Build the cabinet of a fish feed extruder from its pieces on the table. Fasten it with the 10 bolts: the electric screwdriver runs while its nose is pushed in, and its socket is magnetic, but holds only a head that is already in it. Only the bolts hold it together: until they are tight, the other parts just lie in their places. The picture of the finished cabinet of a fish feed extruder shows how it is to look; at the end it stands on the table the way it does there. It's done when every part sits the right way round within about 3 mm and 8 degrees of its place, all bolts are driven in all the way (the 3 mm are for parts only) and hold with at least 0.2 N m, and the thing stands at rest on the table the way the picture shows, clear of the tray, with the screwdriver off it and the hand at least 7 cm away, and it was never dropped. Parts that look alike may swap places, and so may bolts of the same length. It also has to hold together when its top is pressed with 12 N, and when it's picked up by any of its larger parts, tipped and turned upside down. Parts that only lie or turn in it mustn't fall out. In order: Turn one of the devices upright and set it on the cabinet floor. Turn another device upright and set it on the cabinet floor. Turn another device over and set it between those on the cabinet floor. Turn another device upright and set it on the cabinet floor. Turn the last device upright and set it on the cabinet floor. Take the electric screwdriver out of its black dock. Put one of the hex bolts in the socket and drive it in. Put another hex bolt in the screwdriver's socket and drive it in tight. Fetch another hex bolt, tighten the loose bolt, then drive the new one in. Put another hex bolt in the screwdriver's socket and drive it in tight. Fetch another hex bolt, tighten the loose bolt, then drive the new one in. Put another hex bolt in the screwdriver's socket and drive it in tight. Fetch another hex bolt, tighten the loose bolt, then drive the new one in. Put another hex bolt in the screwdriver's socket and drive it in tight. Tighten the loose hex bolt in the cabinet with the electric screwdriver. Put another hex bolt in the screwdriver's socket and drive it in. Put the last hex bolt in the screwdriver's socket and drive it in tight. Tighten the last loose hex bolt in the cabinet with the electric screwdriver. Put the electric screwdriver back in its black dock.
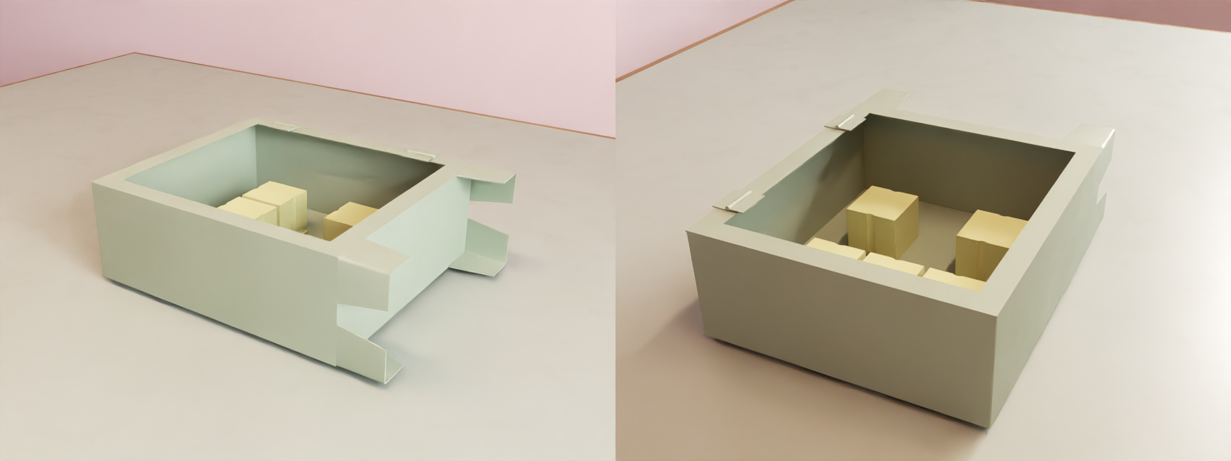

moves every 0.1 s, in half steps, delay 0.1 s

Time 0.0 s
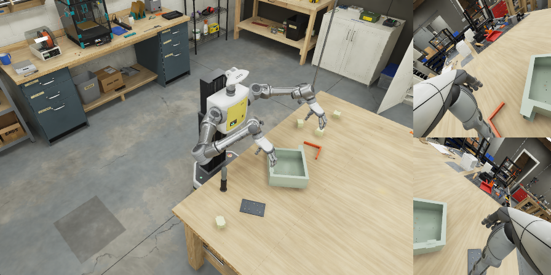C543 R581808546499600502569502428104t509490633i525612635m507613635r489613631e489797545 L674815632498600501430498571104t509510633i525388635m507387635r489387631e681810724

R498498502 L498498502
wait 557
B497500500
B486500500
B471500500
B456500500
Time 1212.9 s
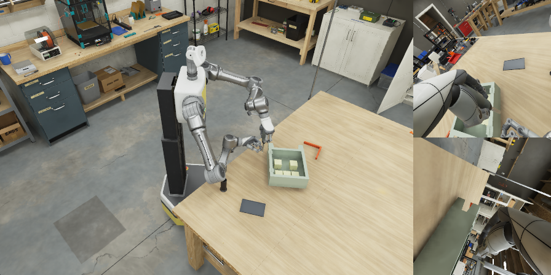C543 R588848605579527445559493580000t519546622i520555623m507548570r489545562e507824530 L586815594496600509457491590021t516469633i527433634m507430634r489454560e579781701

R502498496504500500500 L563508525t495467487
R505496486510500504500i501496499e503482484 L579508529t495467487
R511492468520500511500m500500501r500500501 L587510532t495467486
R516488453531500515500t500504498i500497499 L585514534t495467486
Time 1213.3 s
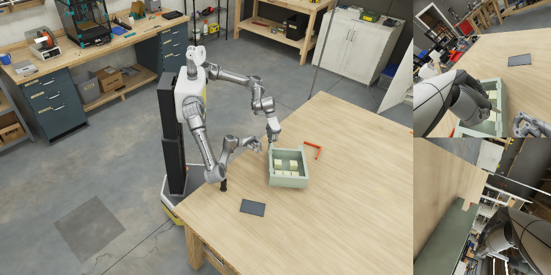C543 R589848603578530445559492580000t519546622i520555623m507548570r489545562e507823529 L598817598496600509457490590021t516469633i527433634m507430634r489454560e580780705

R519486435541502520500t500503499i500498499m500500503r500499502 L573522529t495467486
R521482423549504526500m500499503r500499503e469416427 L555532524t495467486
R522480413553506530500t500502499i500499500m499499503r500499503 L535542515500498496500t495467486
R520482411553510532500i500499500m499500505r500499504 L520552511t495467486
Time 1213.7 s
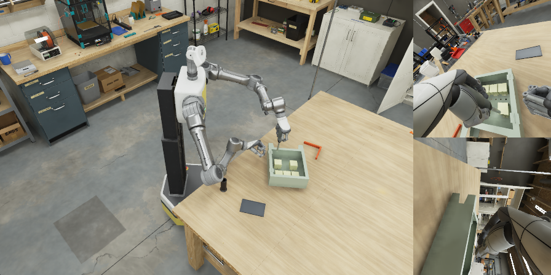C543 R593847591571555456563479575000t519545623i520555623m507547572r489544564e502810516 L614822604496600509458490590021t516468633i527433634m507430634r489454560e580781707

R514486410551514532500t500497499i500504500m500500505r500499505e464410446 L506560506t495467486
R510490410549518534500t500500499i500501500m500500505r500500505 L498560504t495467486
R506490412545524534500t500497500i500503500 L496556502t495467486
R502494414541530534500t500498500m500500502 L496552504t495467486
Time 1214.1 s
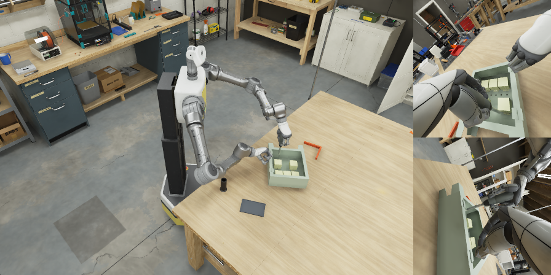C543 R596847572551582476575470559000t519544622i520557624m507547578r489543570e494791505 L617835605497600509457490590021t516468633i527433634m507430634r489454560e578787707

R495496416535536533500t499496500i499504500 L498542504t495467486
R489500419531540533500t500499500i500501500 L500534504t495467486
R485506423527546531500t500498500i500502500e496446490 L498524502t495467486
R481512427521550529500i500501500 L496516502t496467486
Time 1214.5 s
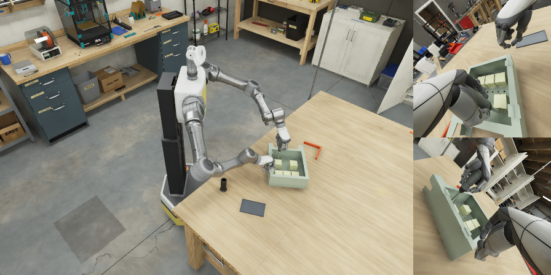C543 R594847554525596491593478531000t518541622i519560624m507547580r489544571e490777500 L617845605497600509457491590021t516468633i527433634m507430634r489454560e576793707

R477516433517554525500 L498504502t496467486
R474520439513556523500t500499500i499501500 Lt496467486
R474520443509558518500 Lt496467486
R472520447505560516500 Lt496467486
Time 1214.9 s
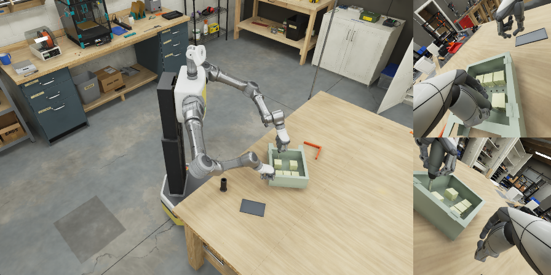C543 R589852540505600501600495492000t518540622i519561624m507547580r489544571e489771499 L617847605497600509457491590021t516468633i527433634m507430634r489454560e575794706

R468520451503560514500e506508500 Lt496467486
R468518453502562512500t500499500i500501500 Lt496467486e504498498
R468516455500562510500 Lt496467486
R466514459498562508500 L498494502t496467486
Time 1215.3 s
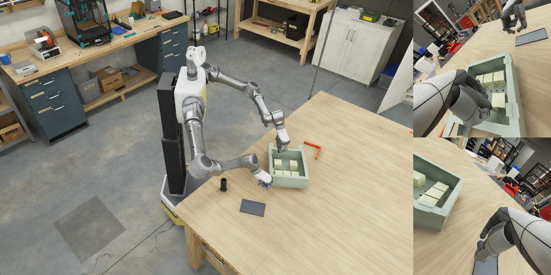C543 R582856529496600506587506451000t518539622i519562624m507547580r489544571e488772499 L617848605497600509457491590021t516468633i527433634m507430634r489454560e575795707

R464518460496562506500 Lt496467486
R464518462494562504500 Lt496467486
R463518464494562502500 Lt496467486
R461516466492562500500 Lt496467486
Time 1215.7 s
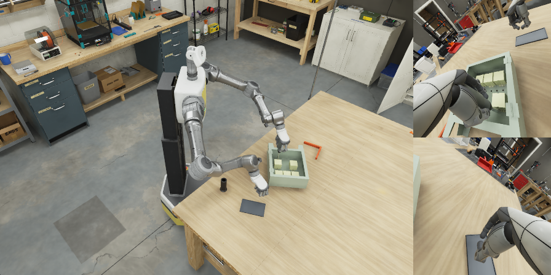C543 R575860520495600507557509418000t518539622i519563624m507547580r489544571e488776500 L617848605497600509457491590021t516468633i527433634m507430634r489454560e575794707

R463516470492558500500 Lt496467486
R469512477492550498500e512528508 Lt496467486i497511496
R477508483492536498500 Lt496467486
R484504489494524500500 Lt496467486
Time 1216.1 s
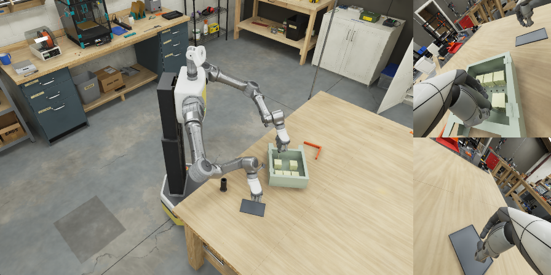C543 R568863515499600505523506403000t518539622i519563624m507547580r489544571e489781501 L617848605497600509457491590021t516468633i527433634m507430634r489454560e575794707

R490502496496514500500 Lt496467486
Lt496467486
R496498502 Lt496467486
Lt496467486
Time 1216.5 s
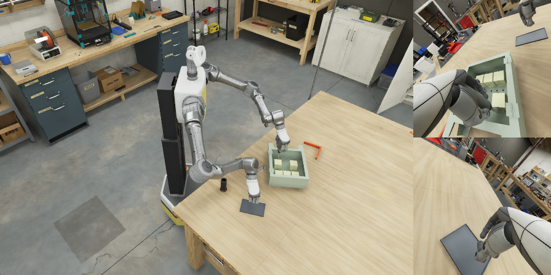C543 R566864512501600502507502400000t518539622i519563624m507547580r489544571e489783501 L617848605497600509457491590021t516468633i527433634m507430634r489454560e575794707

Lt496467486
Lt496467486
Lt496467486
Lt496467486
Lt496467486
Lt496467486
Lt496467486
Lt496467486
Lt496467486
Lt496467486
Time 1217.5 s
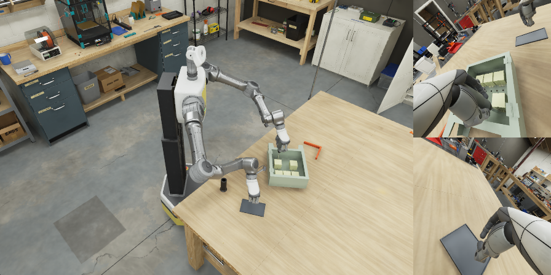C543 R566864512500600502507502400000t518539622i519563624m507547580r489544571e489783501 L617848605497600509457491590021t516468633i527433634m507430634r489454560e575794707

Lt496467486
Lt496467486
Lt496467486
Lt496467486
Lt496467486
Lt496467486
Lt496467486
Lt496467486
Lt496467486
Lt496467486
Lt496467486
Lt496467486
Lt496467486
Lt496467486
Lt496467486
Lt496467486
Lt496467486
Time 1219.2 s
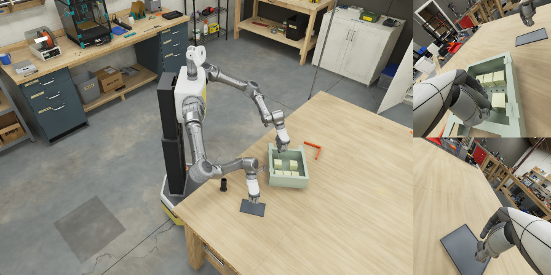C543 R566864512500600502507502400000t518539622i519563624m507547580r489544571e489783501 L617848605497600509457491590021t516468633i527433634m507430634r489454560e575794707

Lt496467486
Lt496467487
Lt496467487
Lt496467486
Lt496467486
Lt496467486
Lt496467487
Lt496467487
Lt496467486
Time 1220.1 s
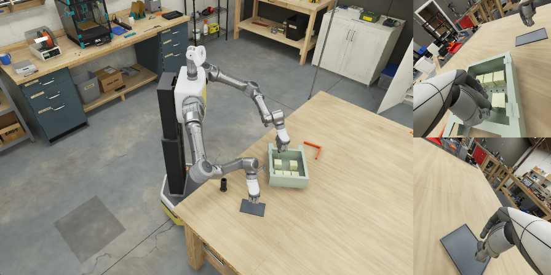C543 R566864512500600502507502400000t518539622i519563624m507547580r489544571e489783501 L617848605497600509457491590021t516468633i527433634m507430634r489454560e575794707

Lt496467486
Lt496467486
Lt496467487
Lt496467487
Lt496467486
Lt496467486
Lt496467486
Lt496467487
Lt496467487
Lt496467486
Lt496467486
Lt496467487
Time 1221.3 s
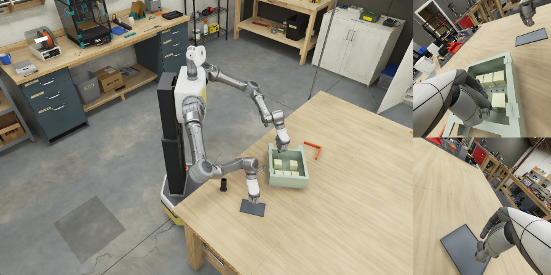C543 R566864512500600502507502400000t518539622i519563624m507547580r489544571e489783501 L617848605497600509457491590021t516468633i527433634m507430634r489454560e575794707

Lt496467487
Lt496467487
Lt496467486
Lt496467486
Lt496467486
Lt496467487
Lt496467487
Lt496467486
Lt496467486
L498496500t496467487
L496502496t496467487
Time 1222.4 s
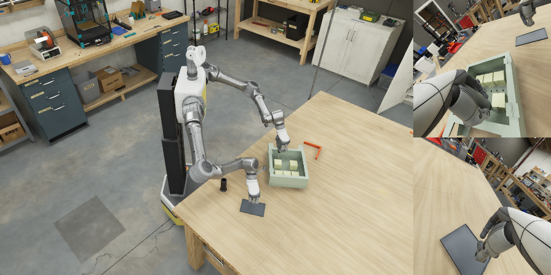C543 R566864512500600502507502400000t518539622i519563624m507547580r489544571e489783501 L617848605497600509457491590021t516469633i527433634m507430634r489454560e575794707

L496506494498500502500t496467486
L496510496t496467486
L498508498t496467487
L498506500t496467487
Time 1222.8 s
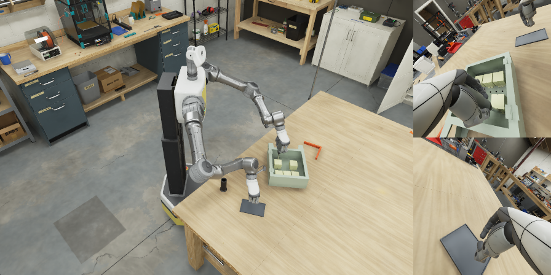C543 R566864512500600502507502400000t518539622i519563624m507547580r489544571e489783501 L617849604496600508457491590021t516469633i527433634m507430634r489454560e575795705

L498502502t496467486
Lt496467486
Lt496467486i497511496
L496498504t496467487
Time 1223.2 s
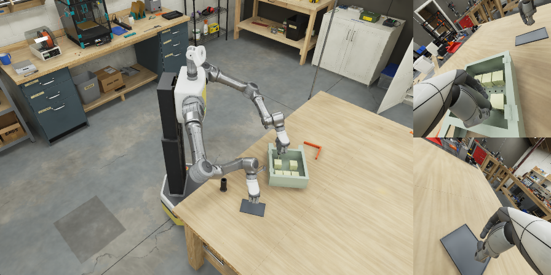C543 R566864512500600502507502400000t518539622i519563624m507547580r489544571e489783501 L617851604496600508457491590021t516469633i527433634m507430634r489454560e574796705

Lt496467487
L496498504t496467487
Lt496467487
L496496502t496467487
L496496500t496467486
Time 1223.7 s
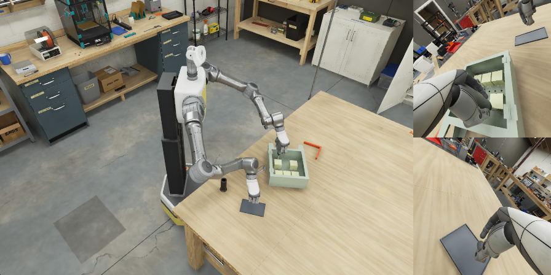C543 R566864512500600502507502400000t518539622i519563624m507547580r489544571e489783501 L616851604496600508457491590021t516468633i527433634m507430634r489454560e574796705

Lt496467486
L498496500t496467486
L500496500t496467486
L502496502t496467486
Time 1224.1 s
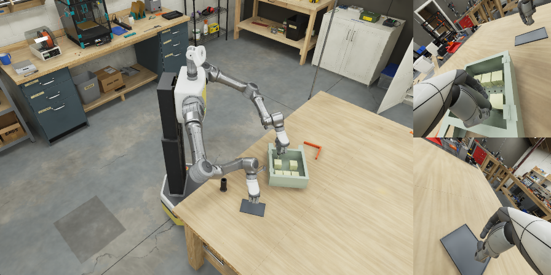C543 R566864512500600502507502400000t518539622i519563624m507547580r489544571e489783501 L616851604496600508457491590021t516469633i527433634m507430634r489454560e574796705

Lt496467486
L500496504t496467486
Lt496467486
L498498506t496467486
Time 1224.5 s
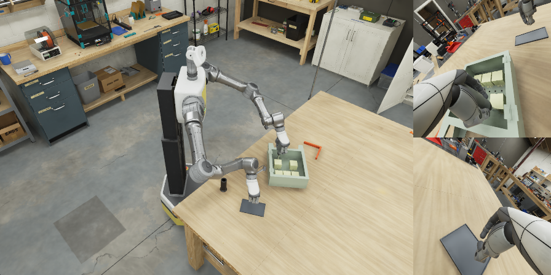C543 R566864512500600502507502400000t518539622i519563624m507547580r489544571e489783501 L617851604496600508457491590021t516469633i527433634m507430634r489454560e574796705

L496498504t496467487
L494498502t496467487
L496498500t496467487
L498500500t496467486
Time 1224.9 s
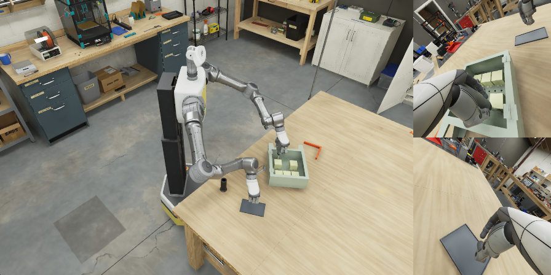C543 R566864512500600502507502400000t518539622i519563624m507547580r489544571e489783501 L616852604496600508457491590021t516468633i527433634m507430634r489454560e574796705

Lt496467486
Lt496467486
Lt496467486
Lt496467486
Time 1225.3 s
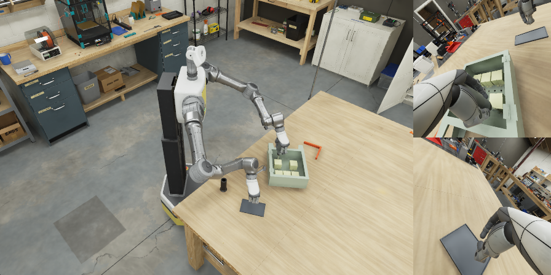C543 R566864512500600502507502400000t518539622i519563624m507547580r489544571e489783501 L616852604496600508457491590021t516469633i527433634m507430634r489454560e574796705

Lt496467486
Lt496467486
Lt496467486
L498498502t496467486
L498502502t496467486
L498506502t496467486
L498510502t496467486
L498512502t496467486
L498512504t496466486
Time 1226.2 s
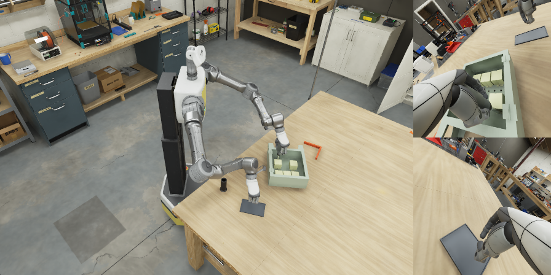C543 R565864512500600502507502400000t518539622i519563624m507547580r489544571e489783501 L616853604496600508457491590021t516469633i527433634m507431633r489454560e574797704

L498510504t496466486
Lt496466486
R500498502 L498510504t496466486
Lt496466486
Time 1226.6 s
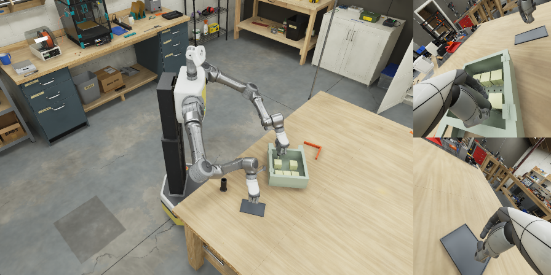C543 R566864512500600502507502400000t518539622i519563624m507547580r489544571e489783501 L616853604496600508457491590021t515469633i527433634m507431633r489454560e574797704

Lt496466486
Lt496466486
Lt496466486
Lt496466486
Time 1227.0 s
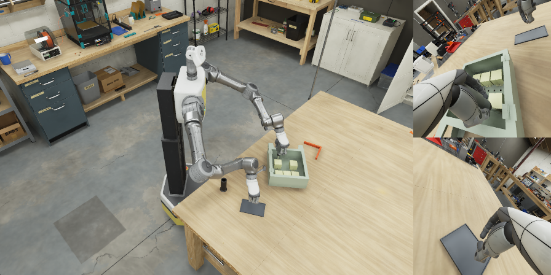C543 R566864512500600502507502400000t518539622i519563624m507547580r489544571e489783501 L616853604496600508457491590021t515469633i527433634m507431633r489454560e574797704

L498510504t496466486
Lt496466486
Lt496466486
Lt496466486
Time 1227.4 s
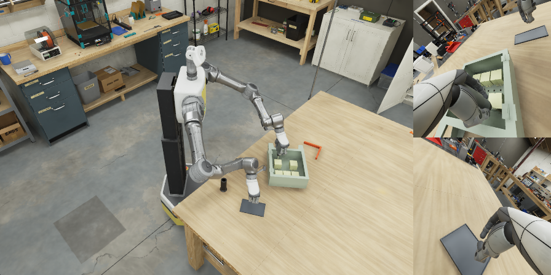C543 R566864512500600502507502400000t518539622i519563624m507547580r489544571e489783501 L616854604497600508457491590021t515469633i527433634m507431633r489454560e574797704

L498510504t496466486
Lt496466486
Lt496466486m499519490
Lt496466486
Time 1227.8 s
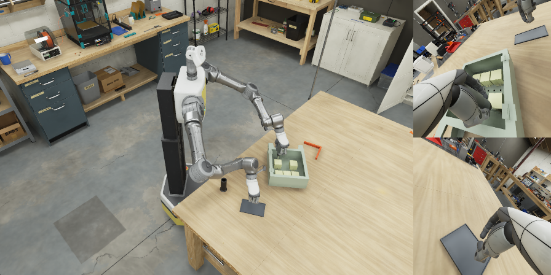C543 R566864512500600502507502400000t518539622i519563624m507547580r489544571e489783501 L616854604497600508457491590021t515469633i527433634m507431633r489454560e573797704

L498510504t496466486
Lt496466486
Lt496466486
L498510504t496466486
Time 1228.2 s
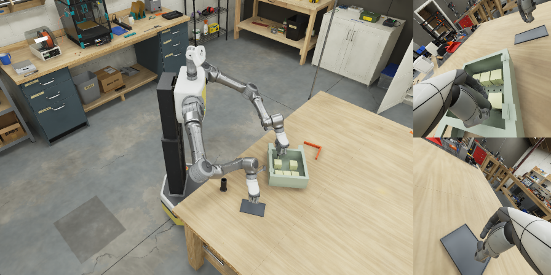C543 R566864512500600502507502400000t518539622i519563624m507547580r489544571e489783501 L616854604497600508457491590021t515469633i527433634m507430633r489454560e573798704

Lt496466486
L498510506t496466486
L498510504t496466486
Lt496466486
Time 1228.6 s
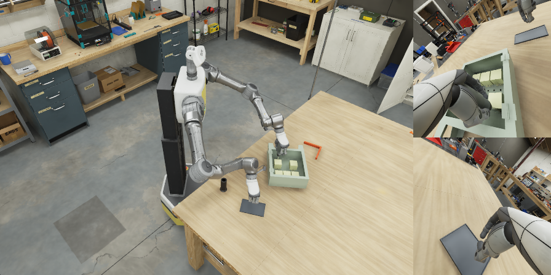C543 R566864512500600502507502400000t518539622i519563624m507547580r489544571e489783501 L616854604497600508457491590021t516469633i527433634m507430633r489454560e573798704

L498510504t496466486
Lt496466486
Lt496466486
Lt496466486
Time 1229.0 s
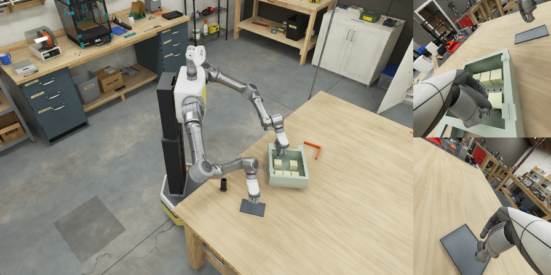C543 R566864512500600502507502400000t518539622i519563624m507547580r489544571e489783501 L616854604496600508456491590021t515469633i527433634m507430633r489454560e573798704

Lt496466486
Lt496466486
Lt496466486
Lt496466486
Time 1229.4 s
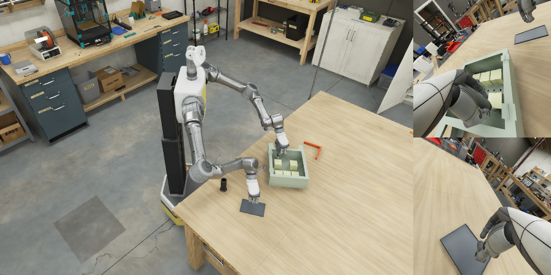C543 R566864512500600502507502400000t518539622i519563624m507547580r489544571e489783501 L616854604497600508457491590021t515469633i527433634m507430633r489454560e573798704

Lt496466486
Lt496466486
Lt496466486
Lt496466486
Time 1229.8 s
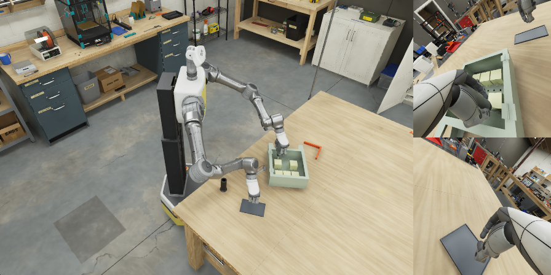C543 R566864512500600502507502400000t518539622i519563624m507547580r489544571e489783501 L616854604497600508457491590021t515469633i527433634m507430633r489454560e573798704

Lt496466486
Lt496466486
Lt496466486
Lt496466486
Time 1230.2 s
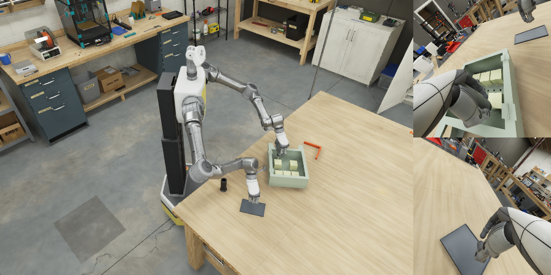C543 R566864512500600502507502400000t518539622i519563624m507547580r489544571e489783501 L616854604497600508457491590021t515469633i527433634m507430633r489454560e573798704

Lt496466486
L498508504t496466486
L498502504t496466486
L500492504t496466486
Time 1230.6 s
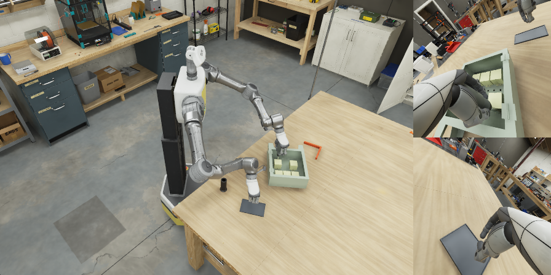C543 R566864512500600502507502400000t518539622i519563624m507547580r489544571e489783501 L616854604496600508457491590021t515469633i527433634m507430633r489454560e573798704

L500480504t496466486
L498464504t496466486
L498442504t496467486
R496496502500500500500 L496430504t496466486
